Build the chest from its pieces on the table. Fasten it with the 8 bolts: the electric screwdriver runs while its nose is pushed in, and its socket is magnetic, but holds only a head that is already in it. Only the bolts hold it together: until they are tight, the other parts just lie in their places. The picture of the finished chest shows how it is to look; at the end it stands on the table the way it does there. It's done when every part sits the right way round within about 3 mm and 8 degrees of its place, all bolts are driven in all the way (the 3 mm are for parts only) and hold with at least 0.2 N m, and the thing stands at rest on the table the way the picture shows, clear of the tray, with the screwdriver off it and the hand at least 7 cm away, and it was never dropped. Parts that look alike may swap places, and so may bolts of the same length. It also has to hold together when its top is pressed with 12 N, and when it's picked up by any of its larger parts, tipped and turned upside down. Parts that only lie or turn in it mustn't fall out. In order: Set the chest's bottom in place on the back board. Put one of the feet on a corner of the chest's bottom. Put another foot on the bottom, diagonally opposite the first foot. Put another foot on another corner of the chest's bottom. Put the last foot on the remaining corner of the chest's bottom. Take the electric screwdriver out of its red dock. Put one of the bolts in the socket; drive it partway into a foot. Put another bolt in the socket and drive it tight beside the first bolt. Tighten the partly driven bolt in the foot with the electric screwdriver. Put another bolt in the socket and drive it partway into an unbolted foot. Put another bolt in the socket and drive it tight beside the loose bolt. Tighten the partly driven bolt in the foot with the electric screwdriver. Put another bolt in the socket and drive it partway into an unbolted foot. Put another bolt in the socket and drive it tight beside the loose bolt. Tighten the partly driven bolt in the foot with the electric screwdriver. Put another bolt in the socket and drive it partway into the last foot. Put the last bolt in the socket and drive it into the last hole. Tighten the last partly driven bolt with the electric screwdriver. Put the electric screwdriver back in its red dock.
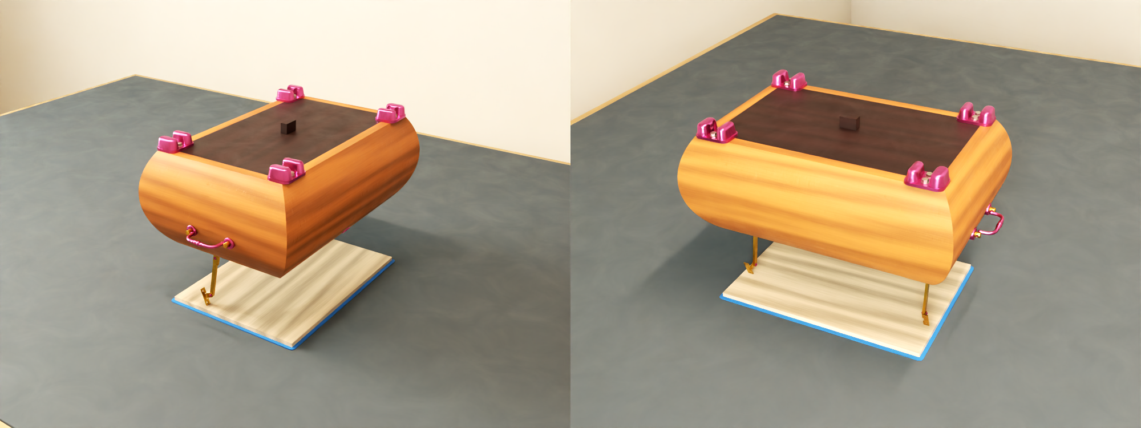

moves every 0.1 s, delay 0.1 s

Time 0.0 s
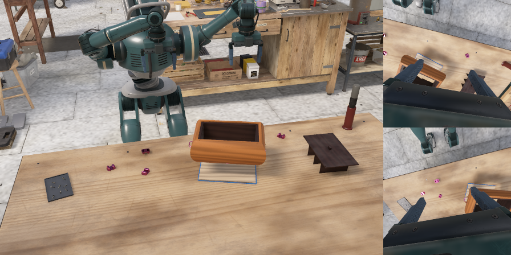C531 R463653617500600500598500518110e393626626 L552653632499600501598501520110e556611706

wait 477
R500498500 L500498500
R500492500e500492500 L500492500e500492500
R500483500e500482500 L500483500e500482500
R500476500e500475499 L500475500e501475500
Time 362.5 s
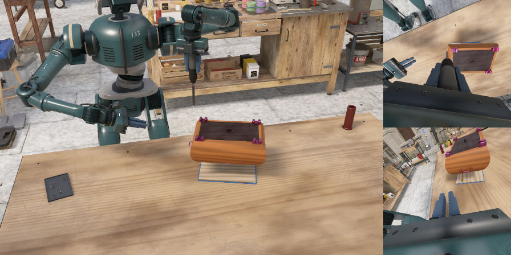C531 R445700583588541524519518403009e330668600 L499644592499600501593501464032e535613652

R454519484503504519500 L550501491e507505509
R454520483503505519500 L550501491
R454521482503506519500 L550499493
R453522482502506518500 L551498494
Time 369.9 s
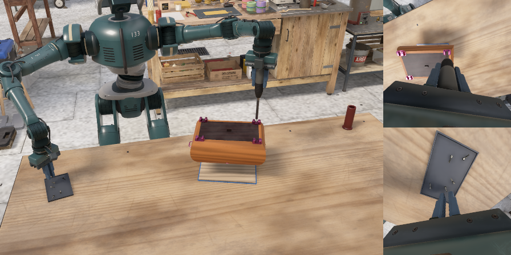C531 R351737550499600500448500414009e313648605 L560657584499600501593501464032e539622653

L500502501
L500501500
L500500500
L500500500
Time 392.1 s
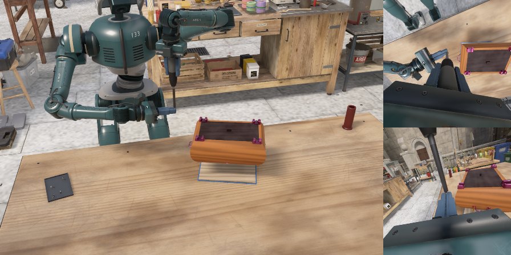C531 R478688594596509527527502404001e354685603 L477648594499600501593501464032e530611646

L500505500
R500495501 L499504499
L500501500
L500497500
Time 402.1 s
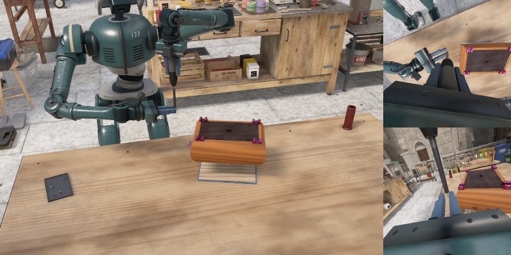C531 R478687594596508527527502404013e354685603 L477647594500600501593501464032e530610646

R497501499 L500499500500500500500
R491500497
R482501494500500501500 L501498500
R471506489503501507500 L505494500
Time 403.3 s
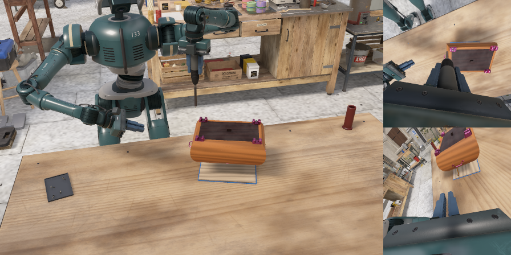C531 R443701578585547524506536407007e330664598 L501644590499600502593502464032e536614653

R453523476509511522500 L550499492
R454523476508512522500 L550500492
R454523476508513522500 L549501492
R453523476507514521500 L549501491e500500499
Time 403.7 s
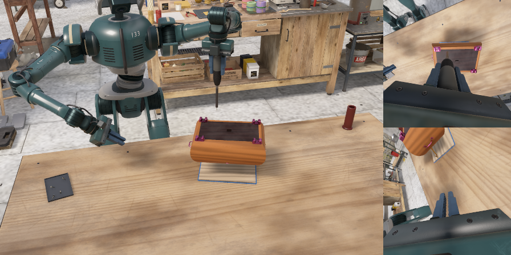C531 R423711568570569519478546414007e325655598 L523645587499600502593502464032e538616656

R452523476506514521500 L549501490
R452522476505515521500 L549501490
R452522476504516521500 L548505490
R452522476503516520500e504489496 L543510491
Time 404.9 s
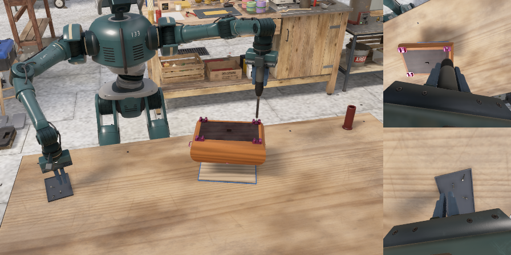C531 R366736539504600502407504463007e329646595 L560654580499600502593501464032e535619648

R495502497499502502500
R498501499 L499499500
R499500499
R499500500500500500500
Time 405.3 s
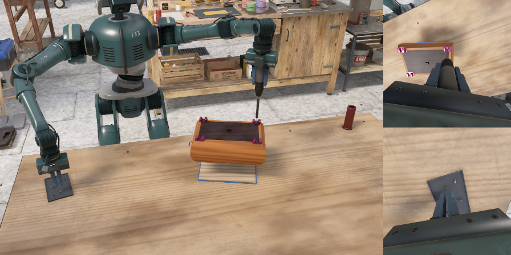C531 R363737538500600500406500467007e331646595 L560654580499600502593501464032e535619648

hold
hold
R500500500
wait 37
L500500501
L501502502
L501504502
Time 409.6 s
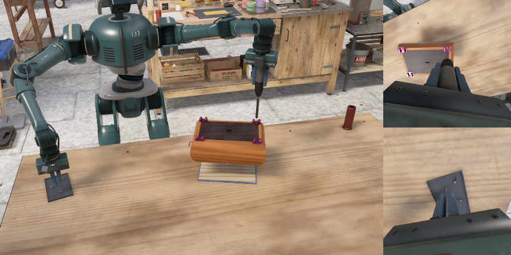C531 R363737538500600500406500467007e330646595 L559654580499600502593501464032e535619649

L501505502
L501504501
L500502501
L500501500
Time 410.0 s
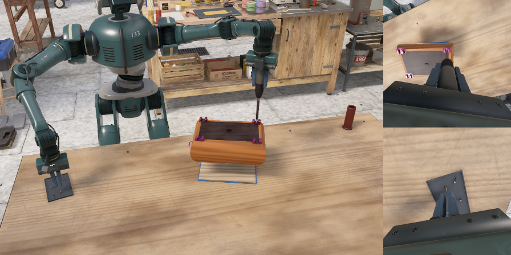C531 R363737538500600500406500467007e330646595 L560656581499600502593501464032e536621650

L500501500
hold
L499500501
L499500501
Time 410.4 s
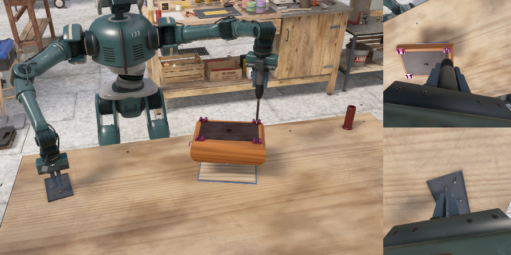C531 R363737538500600500406500467007e330646595 L560657581499600502593501464032e537621650

L500500500
L500500500
hold
L500501500
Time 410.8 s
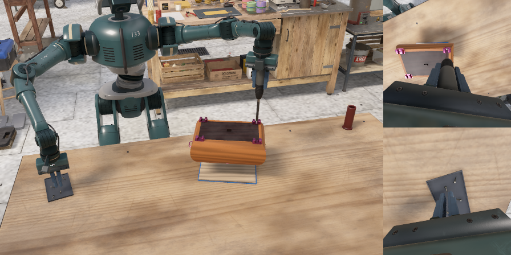C531 R363737538500600500406500467007e330646595 L560657581499600502593501464032e537621650

L500502500
hold
L499500500
L499500500
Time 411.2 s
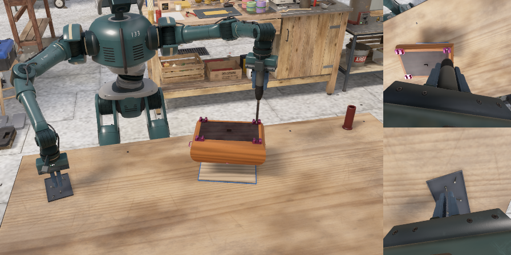C531 R363737538500600500406500467007e330646595 L560658581499600502593501464032e537622650

hold
L500500500
hold
hold
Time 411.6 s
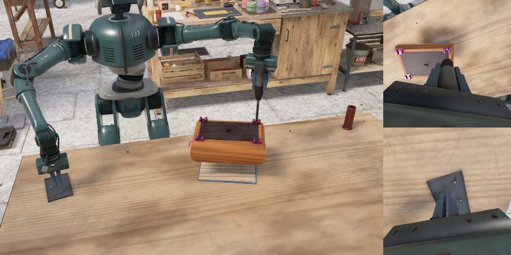C531 R363737538500600500406500467007e330646595 L560659581499600502593501464032e537622650

hold
hold
hold
hold
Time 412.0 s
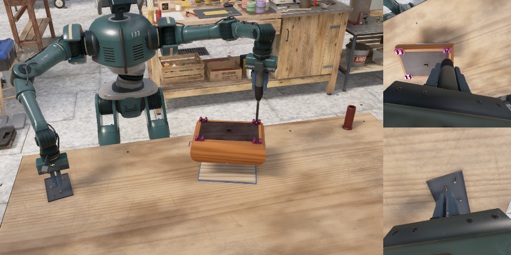C531 R363737538500600500406500467007e330646595 L560659581499600502593501464032e537622650

hold
hold
hold
hold
L500500501
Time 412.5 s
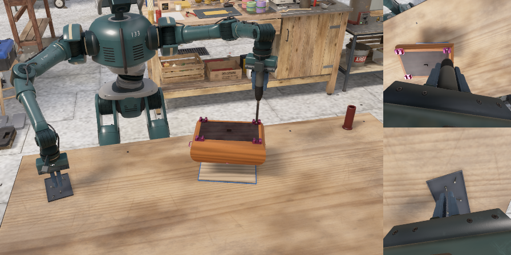C531 R363737538500600500406500467007e330646595 L560659581499600502593501464032e537622650

hold
L501500500
L501499500
hold
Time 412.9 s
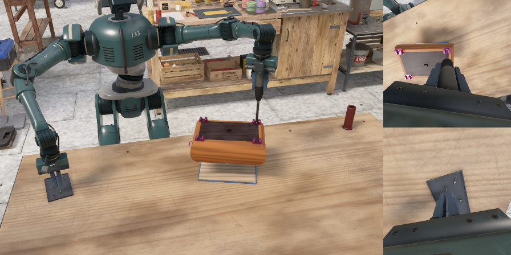C531 R363737538500600500406500467007e330646595 L560659581499600502593502464032e537622650

L500499501
hold
L499500501
hold
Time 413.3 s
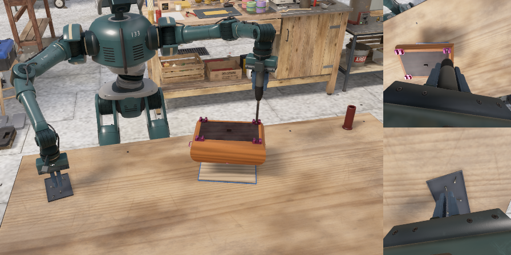C531 R363737538500600500406500467007e330646595 L560659581499600501593502464032e537622651

L499499500
L500500499
hold
L500500499
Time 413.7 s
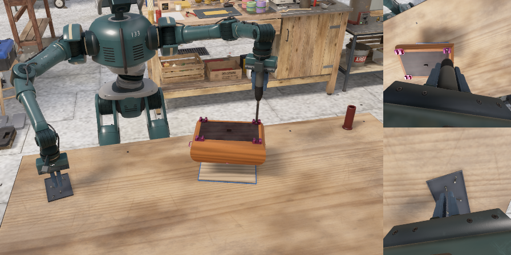C531 R363737538500600500406500467007e330646595 L560659581499600502593501464032e537622651

hold
L501500500
hold
L501500501
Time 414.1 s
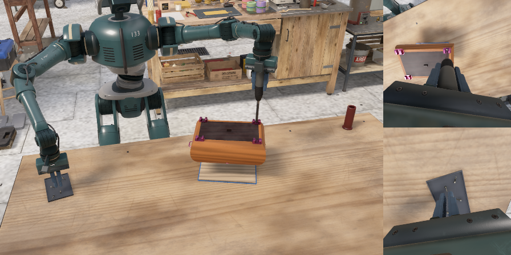C531 R363737538500600500406500467007e330646595 L560659581499600502593502464032e537622650

hold
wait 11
L500501500
L501503500
L501505501
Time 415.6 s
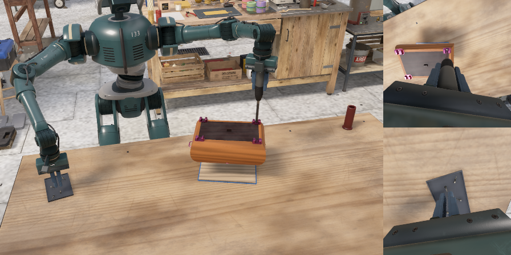C531 R363737538500600500406500467007e330646595 L560659581499600501593501464032e537622651

hold
L501505501
L501506501
hold
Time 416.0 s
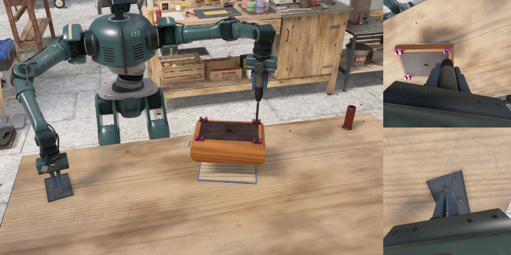C531 R363737538500600500406500467007e330646595 L560660582499600501593501464032e538623651

L501506500
hold
L501506499
hold
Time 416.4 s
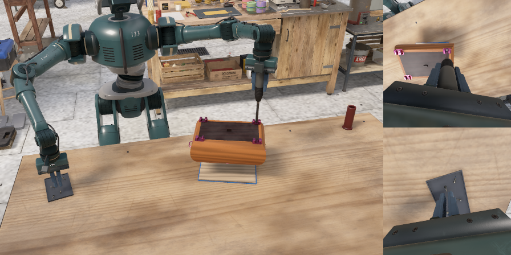C531 R363737538500600500406500467007e331646595 L560660582499600501593501464032e538623652

L502506500
L502507500
hold
hold
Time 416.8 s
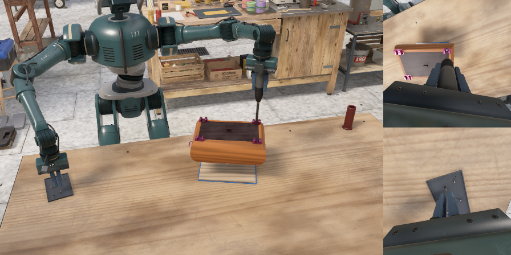C531 R363737538500600500406500467007e331646595 L560660582499600501593502464032e538623651

L501507500
hold
hold
hold
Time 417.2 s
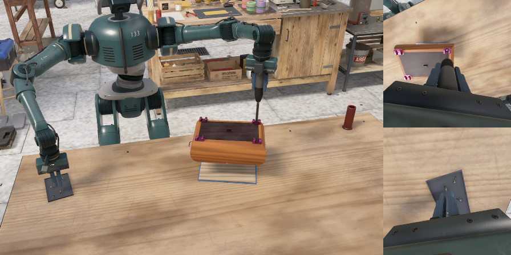C531 R363737538500600500406500467007e331646595 L560660582499600501593501464032e538623651

hold
hold
Le502533492
L502507500
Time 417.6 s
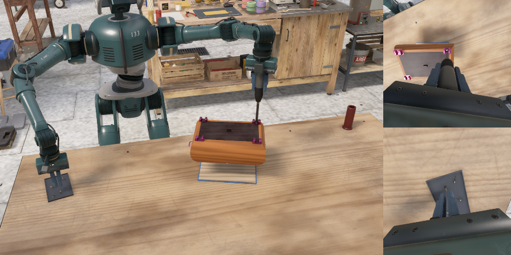C531 R363737538500600500406500467007e330646595 L560660581499600501593501464032e538623651

hold
hold
L502506501
hold
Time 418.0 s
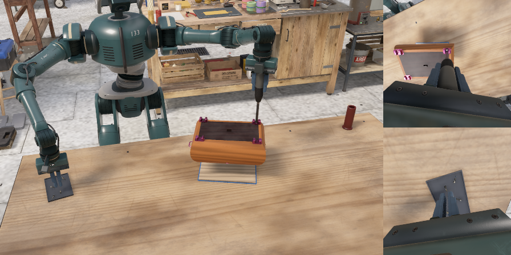C531 R363737538500600500406500467007e331646594 L560661582499600501593502464032e539631649

L501507500
hold
hold
L502507500
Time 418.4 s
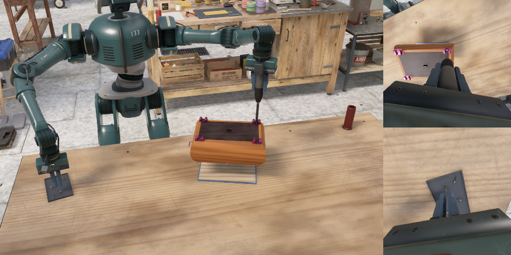C531 R363737538500600500406500467007e331646594 L560661582499600501593501464032e539631649

hold
hold
L501508500
hold
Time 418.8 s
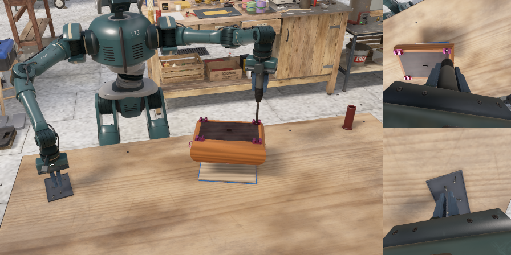C531 R363737538500600500406500467007e331646594 L560661582499600501593501464032e539631649

hold
hold
L502507500
hold
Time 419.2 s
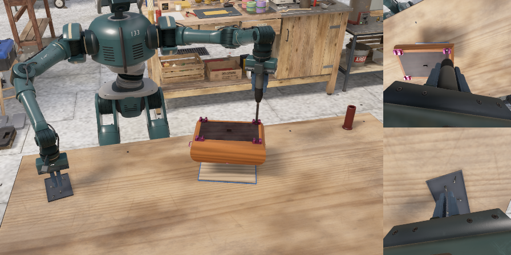C531 R363737538500600500406500467007e331646594 L560661582499600501593501464032e539631650

L502508500
hold
R501501500
R501506499
